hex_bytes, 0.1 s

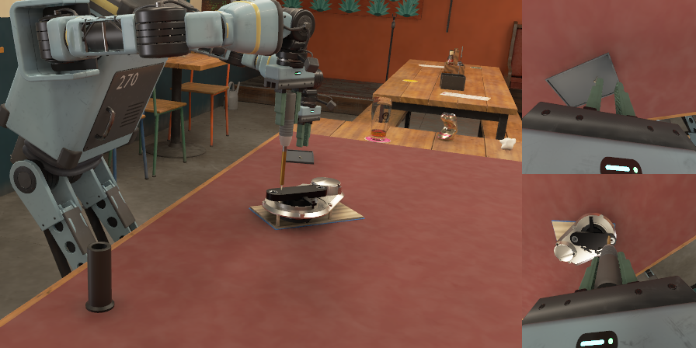R 75 276 1360, 0 100 0, -75 0 -66, 31. L 164 467 1933, -3 100 -7, -61 -7 -79, 22. Base. Camera 532, 2 29 96, 100 -6 0

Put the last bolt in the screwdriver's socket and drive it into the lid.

800800800800800800CE97D67B68678307EB852CD0800800800
